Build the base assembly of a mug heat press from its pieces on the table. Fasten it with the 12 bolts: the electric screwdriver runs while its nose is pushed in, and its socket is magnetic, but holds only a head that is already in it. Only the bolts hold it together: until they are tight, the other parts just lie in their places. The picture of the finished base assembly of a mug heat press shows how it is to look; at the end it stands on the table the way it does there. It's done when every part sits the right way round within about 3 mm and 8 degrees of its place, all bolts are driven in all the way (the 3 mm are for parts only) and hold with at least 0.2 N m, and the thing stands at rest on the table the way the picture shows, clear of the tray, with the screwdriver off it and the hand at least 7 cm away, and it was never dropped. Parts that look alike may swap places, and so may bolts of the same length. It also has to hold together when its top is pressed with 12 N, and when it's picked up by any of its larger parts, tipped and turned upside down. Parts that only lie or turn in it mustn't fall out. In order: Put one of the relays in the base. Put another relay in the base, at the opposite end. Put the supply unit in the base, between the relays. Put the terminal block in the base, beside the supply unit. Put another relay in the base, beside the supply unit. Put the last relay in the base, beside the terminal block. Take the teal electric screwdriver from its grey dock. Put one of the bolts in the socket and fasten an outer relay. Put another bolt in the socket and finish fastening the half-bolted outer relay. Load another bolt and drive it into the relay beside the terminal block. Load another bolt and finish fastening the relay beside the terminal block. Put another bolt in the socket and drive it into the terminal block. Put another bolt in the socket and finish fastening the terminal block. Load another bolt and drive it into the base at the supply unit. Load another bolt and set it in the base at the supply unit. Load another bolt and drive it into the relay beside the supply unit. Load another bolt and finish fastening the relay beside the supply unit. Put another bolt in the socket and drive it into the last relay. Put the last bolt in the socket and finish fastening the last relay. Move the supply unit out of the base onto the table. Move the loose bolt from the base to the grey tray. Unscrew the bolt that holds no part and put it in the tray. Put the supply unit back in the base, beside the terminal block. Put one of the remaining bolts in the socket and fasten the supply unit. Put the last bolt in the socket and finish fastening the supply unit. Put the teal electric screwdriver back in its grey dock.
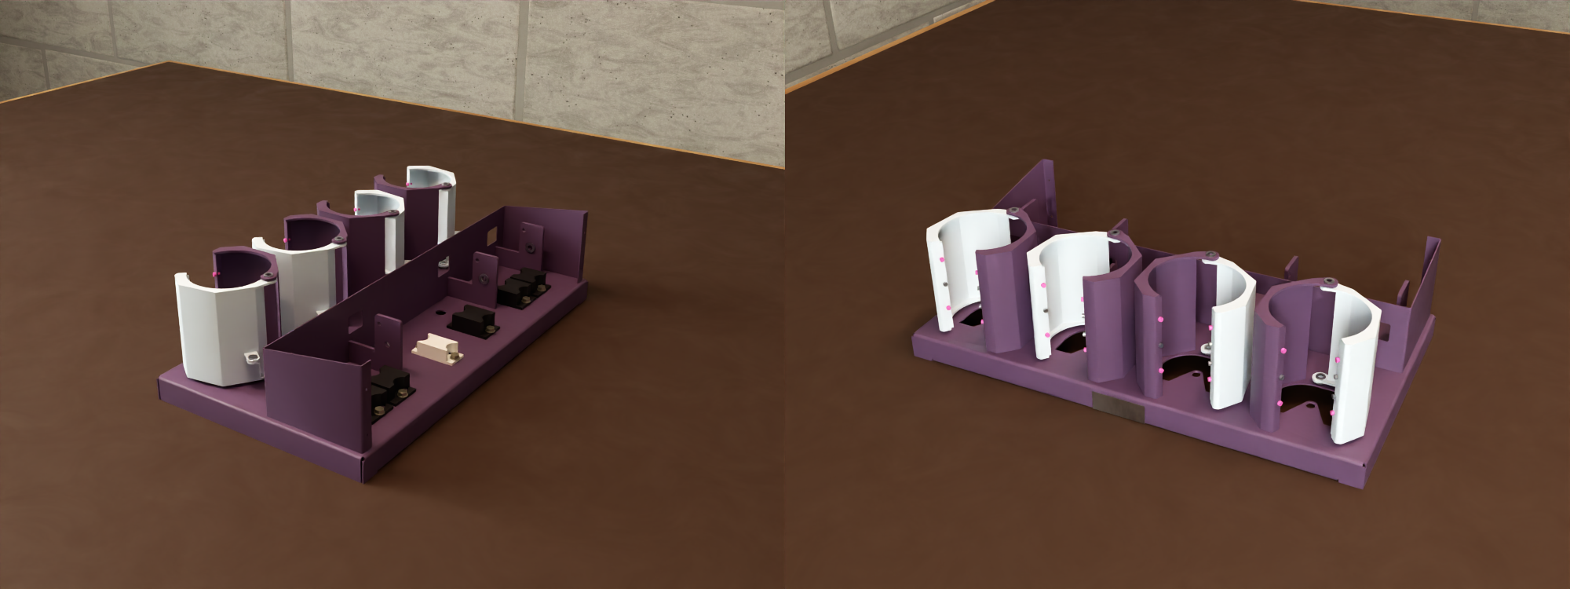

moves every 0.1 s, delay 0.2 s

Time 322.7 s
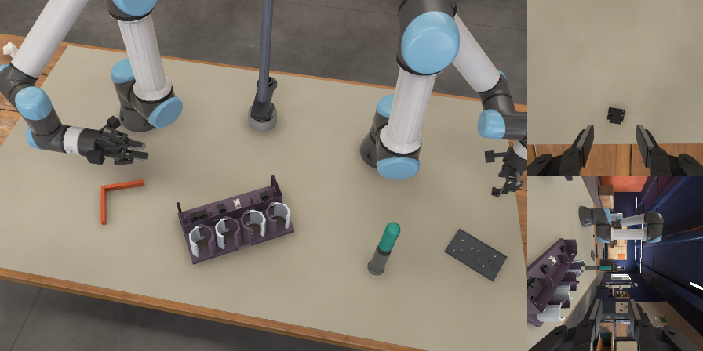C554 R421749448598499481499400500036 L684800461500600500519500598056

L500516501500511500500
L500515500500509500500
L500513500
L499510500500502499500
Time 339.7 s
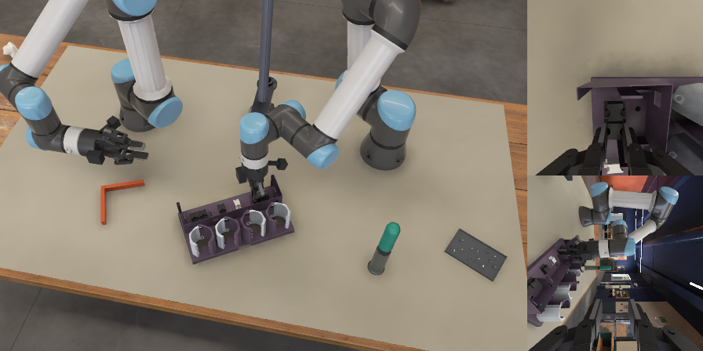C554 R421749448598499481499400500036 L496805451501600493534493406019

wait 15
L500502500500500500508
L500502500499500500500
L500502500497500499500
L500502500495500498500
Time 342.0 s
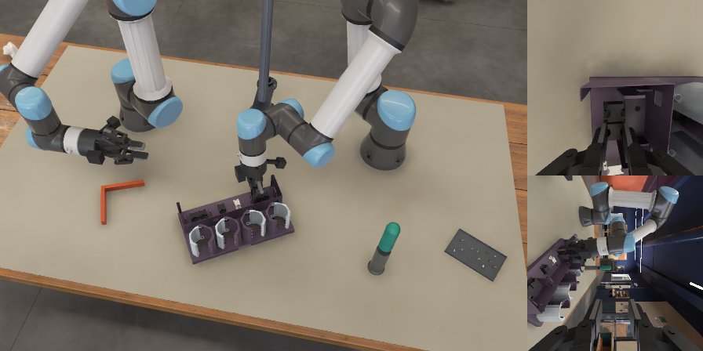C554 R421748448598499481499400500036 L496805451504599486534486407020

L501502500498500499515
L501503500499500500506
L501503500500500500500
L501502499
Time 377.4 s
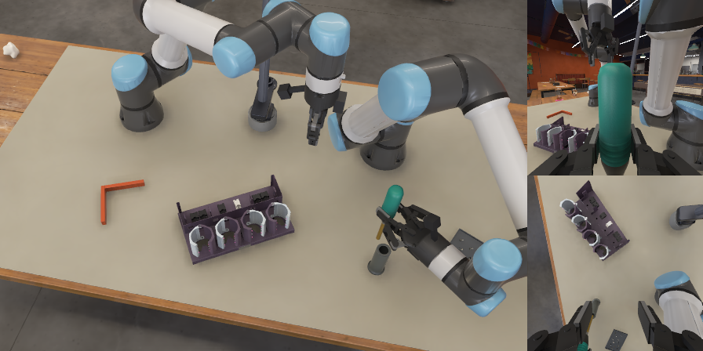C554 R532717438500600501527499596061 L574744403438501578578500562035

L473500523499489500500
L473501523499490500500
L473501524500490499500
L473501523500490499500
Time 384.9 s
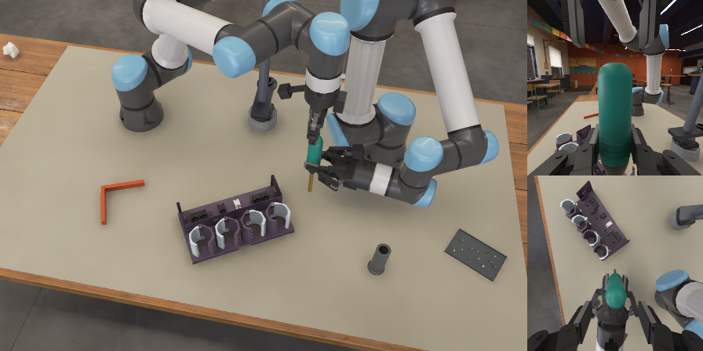C554 R532717438500600501527499596061 L532745439406501535535500594035

R502524501
R502525501499500499500
R501525500
R501524500
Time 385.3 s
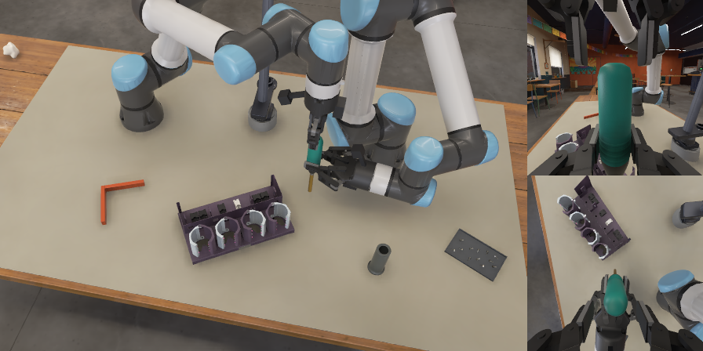C554 R533723439501600500527499596057 L532745439406501535535500594035

R500521500
R500516500
R500509499
R500505500
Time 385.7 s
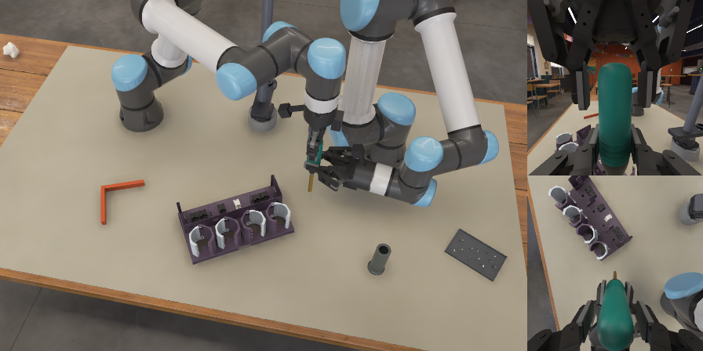C554 R533733439501600500527500596057 L532745439406501535535500594035

R500501500
hold
R500500500500500500479
hold
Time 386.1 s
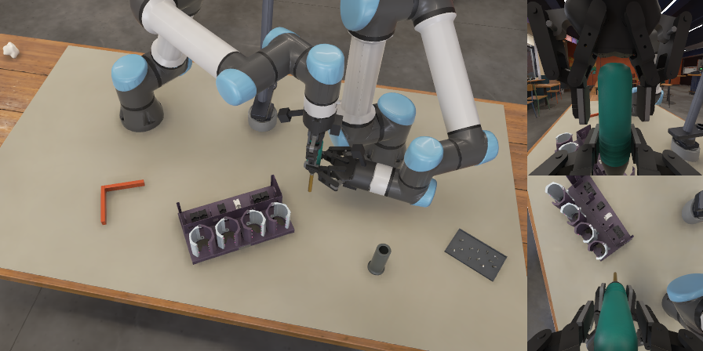C554 R533736438501600500527500596057 L532745439406501535535500594035

hold
R500500500500500500497
hold
hold
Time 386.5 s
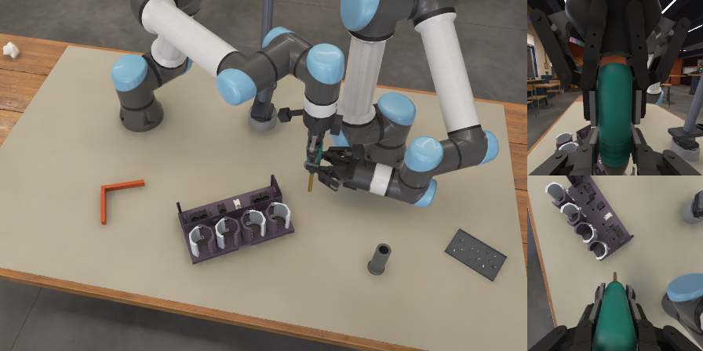C554 R533736439501600500527500596036 L532745439406501535535500594035

R499500500500500500490
R499500500500500500490
R500500500500500500490
hold
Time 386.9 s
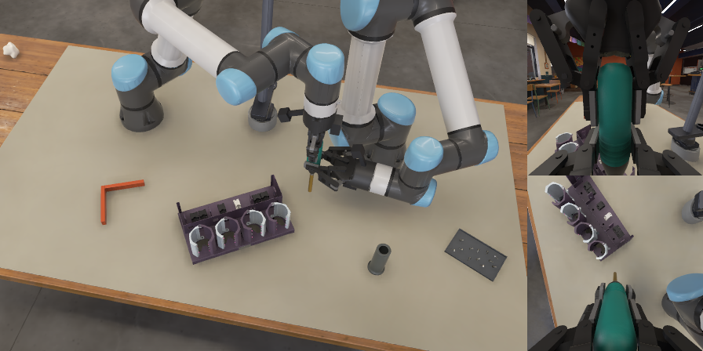C554 R533736439501600500527500596036 L532745439406501535535500594035

hold
hold
hold
hold
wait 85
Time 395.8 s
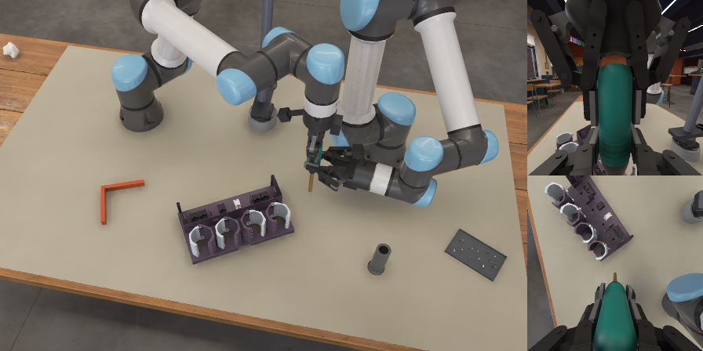C554 R533736439501600500527500596036 L532745439406501535535500594035

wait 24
L500500500500501501521
hold
hold
hold
hold
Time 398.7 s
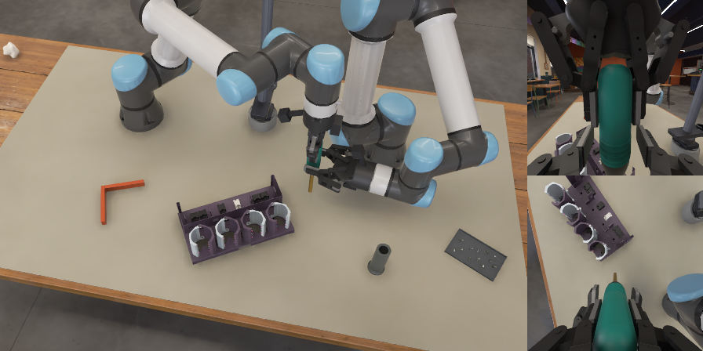C554 R533736439501600500527500596036 L532745439407500536536500593057

hold
hold
L508500497
L519500493
R505495498 L528500490499500499500
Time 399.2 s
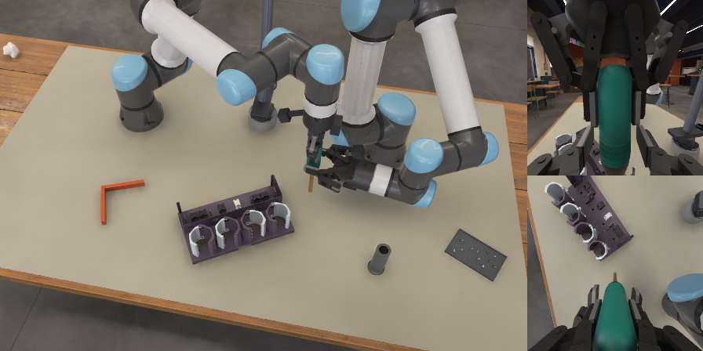C554 R533736439501600500527500596036 L532745439407500536536500593056

R511490496 L533501488499500499460
R514488495500500501500 L537505487498500496460
R515487495 L540510486496500493461
R514487495501500501500 L543515487493501488500
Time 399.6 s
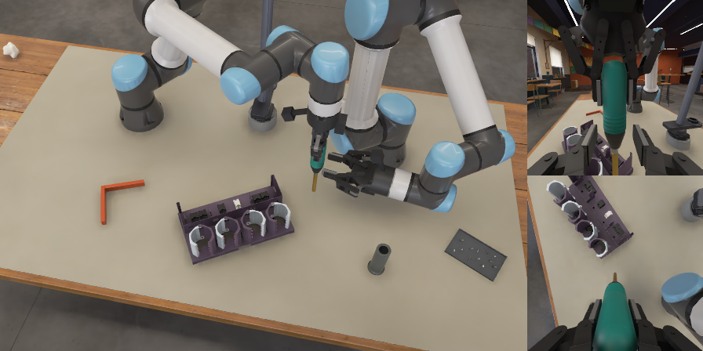C554 R536734437501600500527500596036 L545745434406502535535501594033

R511489496 L547519487490502485500
R506495497 L548522486489502483500
R502498499 L548523485489501482500
L550523486489502481500
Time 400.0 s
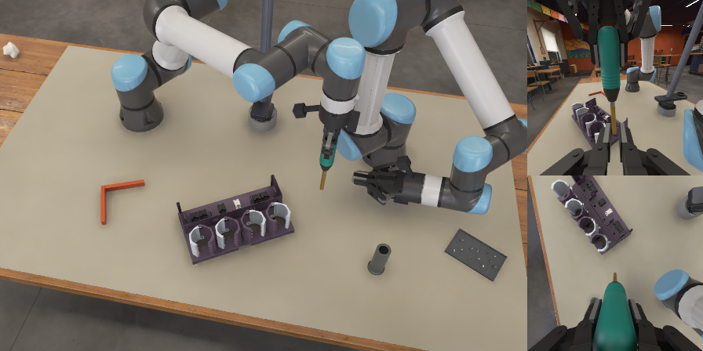C554 R542729436500600501527499596036 L565752429409523534536505593010

L550523486489502481500
R500498500 L550523486490502482500
L549523487490503482500
L550523487490503481500
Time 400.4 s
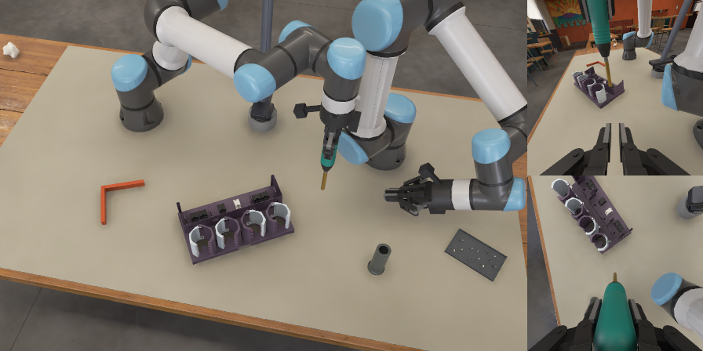C554 R542729435500600501527499596036 L586762422419550530540510591010

L551522486490503481500
L551522486490503481500
L549522486490503481500
L549523485490504480500
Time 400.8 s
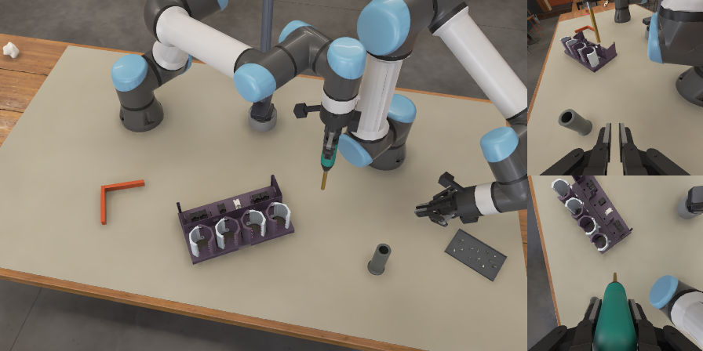C554 R542729435500600501527499596036 L608772416436573524546512588010

L550523485490504480500
L550523486491504480500
L550522486491504480500
L550522485491504480500
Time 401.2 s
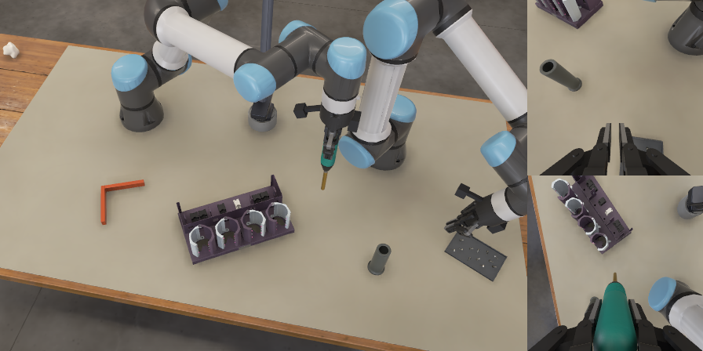C554 R542729435500600501527499596036 L630782410459590516554510584010

L549521486492504481500
L544518487493503482500
L537515489494503485500
L527511492495502488500
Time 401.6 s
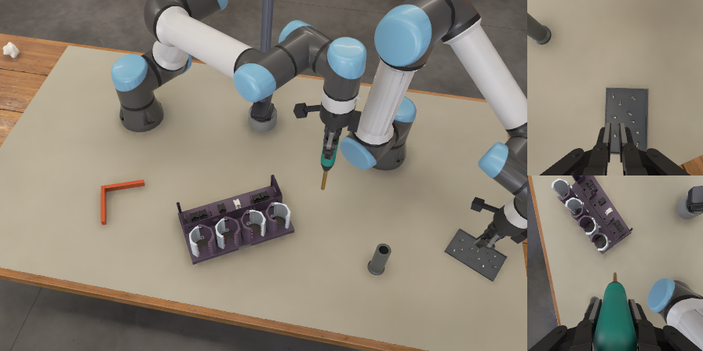C554 R542729435500600501527499596036 L651791404485599507561504579010

L518507495496502491500
L510504497
hold
hold
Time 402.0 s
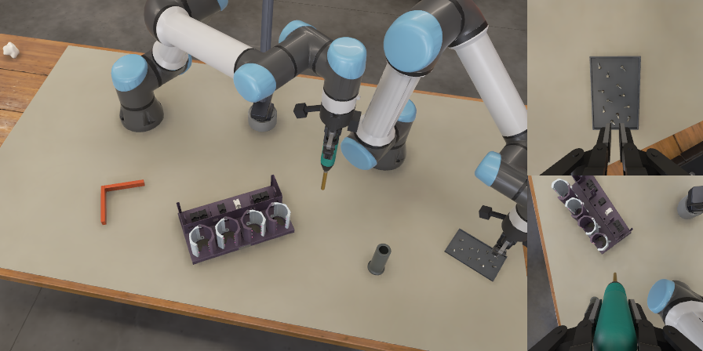C554 R542729435500600501527499596036 L661795401499600501563500577010

hold
hold
hold
hold
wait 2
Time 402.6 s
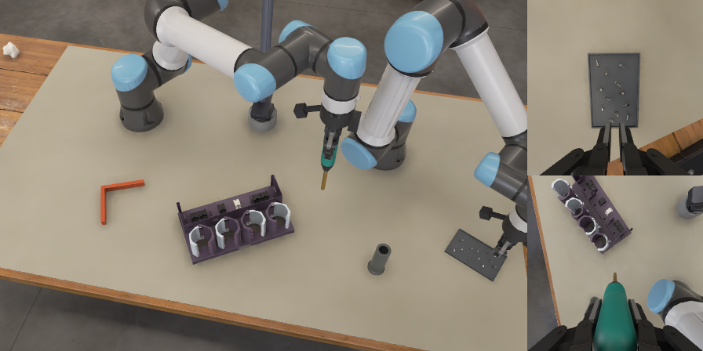C554 R542729435500600501527499596036 L662795401500600500563500577010

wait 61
L500500501500499500500
L496501505500493499500
L491502511500484498500
L486503519500474498500
L482504525499465497500
L480505527499462497500
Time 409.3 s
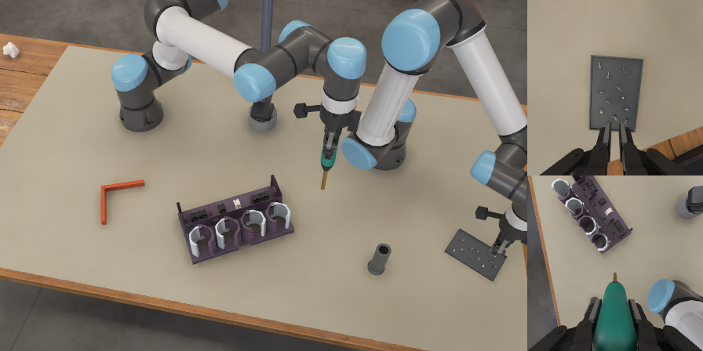C554 R542729435500600501527499596036 L660796403502600500554499584010

L480507526499463497500
L484513521500470497500
L489520515500479498500
L494520508500489499500
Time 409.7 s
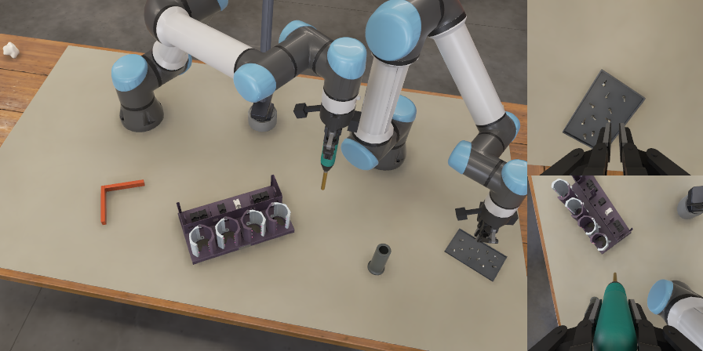C554 R542729435500600501527499596036 L652798414506600500503500600010

L498516503
L500508500
hold
hold
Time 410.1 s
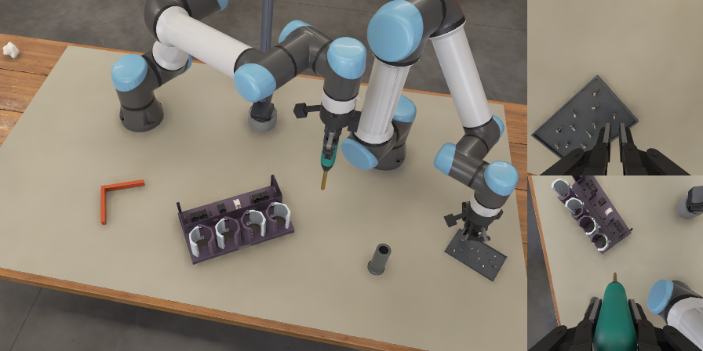C554 R542729435500600501527499596036 L649806419508600501482500598010

L500500500
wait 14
L500501500
L500504499500501500500
L500506499
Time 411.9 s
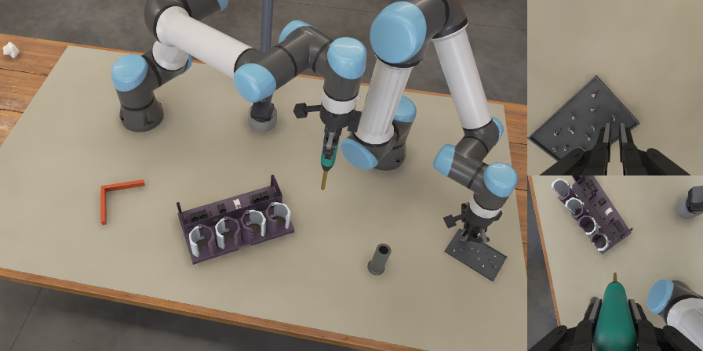C554 R542729435500600501527499596036 L649806419508600501483500598010

L500505500500501500500
L500504500
L500503500
hold
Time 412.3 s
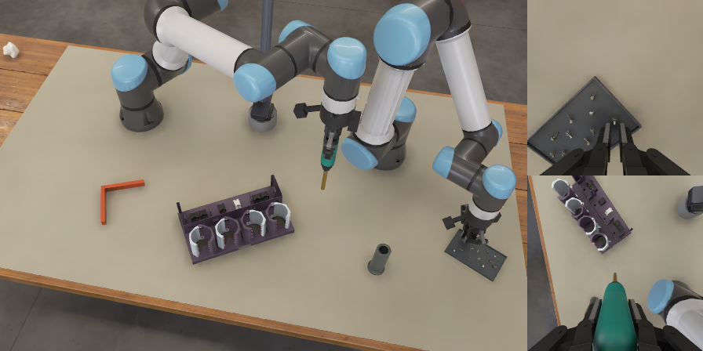C554 R542729435500600501527499596036 L649808418507600501484500599010

L500501500
hold
L500501500
hold
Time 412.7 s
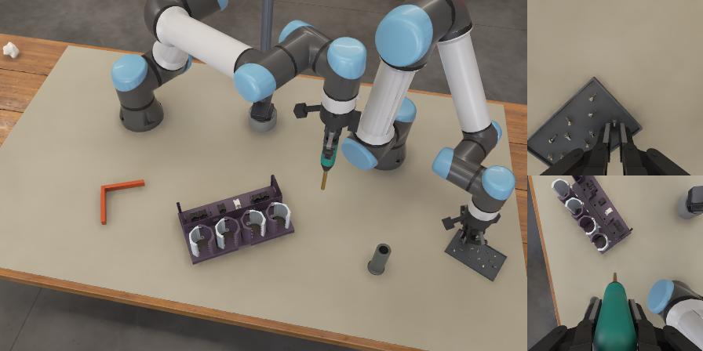C554 R542729435500600501527499596036 L649809418507600502484500599010

L500501500
hold
L500501500
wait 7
L500500500
L500498500
hold
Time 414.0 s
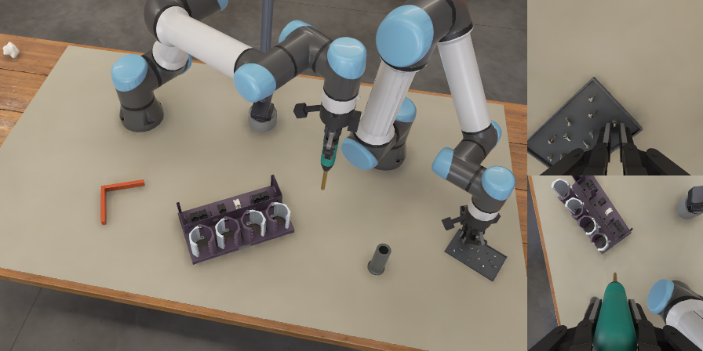C554 R542729435500600501527499596036 L649810418507600501484500599010

hold
L500501500
hold
L500501500
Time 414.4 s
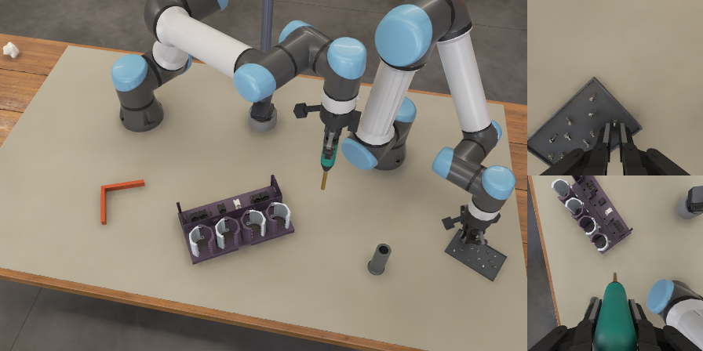C554 R542729435500600501527499596036 L649809418507600501484500599010

hold
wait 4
L500500500500500500490
hold
hold
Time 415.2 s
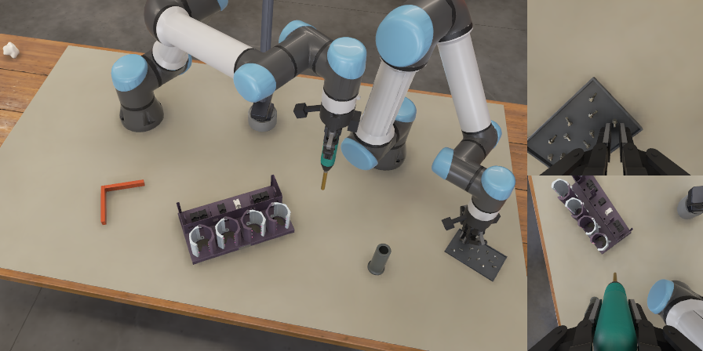C554 R542729435500600501527499596036 L649810418507600501484500599010

hold
hold
hold
L500500500500500500506
L500501500
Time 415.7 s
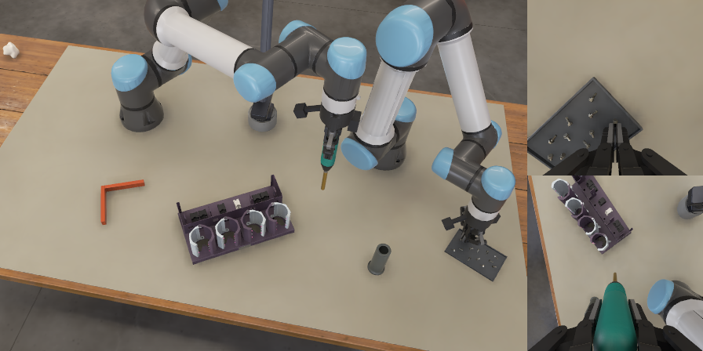C554 R542729435500600501527499596036 L649810418507600501484500599002

hold
L500502500
hold
hold
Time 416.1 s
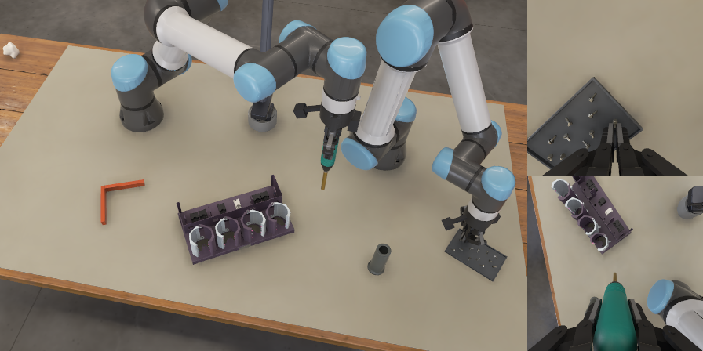C554 R542729435500600501527499596036 L649810418507600501484500599002

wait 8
L500502500500500500490
L500495500
L500483500
L492474501500501504500
L480471502502502510500
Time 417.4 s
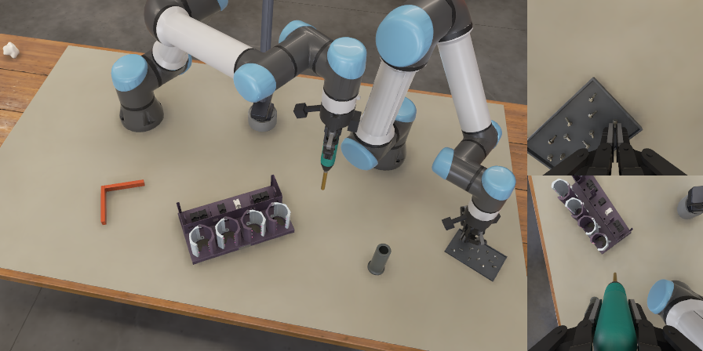C554 R542729435500600501527499596036 L649809418507600501484500599002

L466476504503503516500
L452484507504504523500
L445489509504505527500
L444491509504506528500
